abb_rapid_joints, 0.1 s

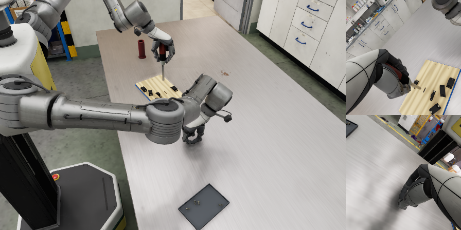R joints 77 39 -82 74 115 -101 -130, 617 -205 2, 0 -4 -100, -100 1 0, 0, tips 19 45 122, 20 57 122, 7 48 70, -11 45 62. L joints 109 67 -110 131 59 -52 84, 595 147 202, -3 3 -100, -96 26 4, 19, tips 15 -30 134, 26 -66 135, 7 -66 135, -11 -47 60. Torso joints 617. Base. Camera 327 -848 794, 22 70 -67, 95 -30 0
T_ROB_R: MoveAbsJ [77.0,38.7,-82.4,73.6,115.2,-101.3,-129.8], vmax, fine, tool0;
T_ROB_R: g_MoveTo 0.0;
T_ROB_R: Set_thumb [18.8,44.9,121.6];
T_ROB_R: Set_index [19.6,57.1,122.3];
T_ROB_R: Set_middle [7.0,48.2,69.6];
T_ROB_R: Set_ring [-10.7,45.3,62.2];
T_ROB_L: MoveAbsJ [109.0,67.4,-109.9,131.2,59.3,-52.4,84.3], vmax, fine, tool0;
T_ROB_L: g_MoveTo 19.2;
T_ROB_L: Set_thumb [15.3,-30.5,134.0];
T_ROB_L: Set_index [26.3,-66.0,134.6];
T_ROB_L: Set_middle [7.4,-65.9,134.8];
T_ROB_L: Set_ring [-11.0,-46.9,60.2];
Set_torso [617.2];
Set_base [0.0,0.0,0.0];

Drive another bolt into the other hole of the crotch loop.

T_ROB_R: MoveAbsJ [77.0,38.8,-82.3,73.7,115.3,-101.4,-129.7], vmax, fine, tool0;
T_ROB_R: g_MoveTo 0.2;
T_ROB_R: Set_thumb [18.5,47.9,120.5];
T_ROB_R: Set_index [19.4,54.7,121.3];
T_ROB_R: Set_middle [6.9,47.9,69.6];
T_ROB_R: Set_ring [-10.7,45.7,61.9];
T_ROB_L: MoveAbsJ [109.1,67.4,-109.8,131.2,59.4,-52.4,84.2], vmax, fine, tool0;
T_ROB_L: g_MoveTo 4.2;
T_ROB_L: Set_thumb [14.3,-61.5,122.0];
T_ROB_L: Set_index [23.1,-51.7,128.8];
T_ROB_L: Set_middle [6.4,-52.9,128.8];
T_ROB_L: Set_ring [-11.0,-47.0,60.2];
